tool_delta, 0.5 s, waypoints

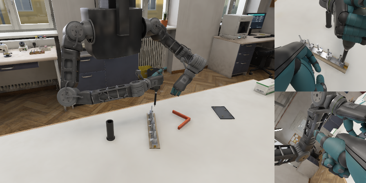R 128 402 1018, 10 0 99, 99 -1 -10, 0, tips 65 95 80, 22 33 66, 5 31 60, -11 31 64. L 229 494 935, -16 89 42, 60 -26 76, 1, tips 17 -35 106, 18 -59 108, 7 -43 74, -10 -41 66. Base. Camera 685, 1 46 89, 100 -1 0

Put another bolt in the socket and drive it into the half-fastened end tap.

R474495500500499499500t498501500i500503496m500504498r500503495 L500500500500500500499t500499500i500501500m499500500r500500500
